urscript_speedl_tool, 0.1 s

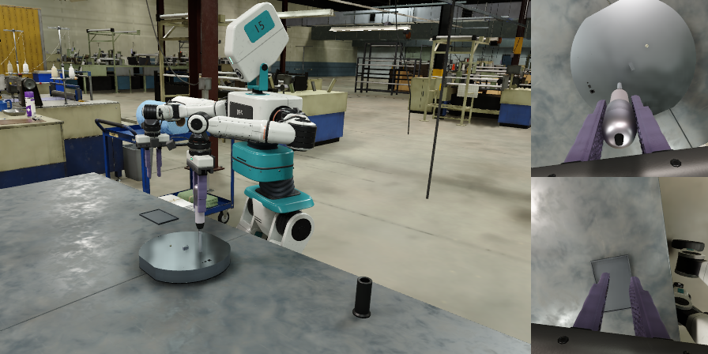R -454 480 1734, 0 100 0, 89 0 46, 30. L -191 447 1254, -1 100 -2, -42 1 91, 36. Base. Camera 1409, 1 27 96, 100 -3 0

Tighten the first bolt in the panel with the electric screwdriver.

speedl(in_tool([0.000, 0.000, 0.000, 0.00, 0.00, 0.00]), a=5) # right
rq_move(196) # right
speedl(in_tool([-0.005, -0.002, -0.019, 0.00, 0.00, 0.00]), a=5) # left
rq_move(254) # left
set_base([0.000, 0.000, 0.00])
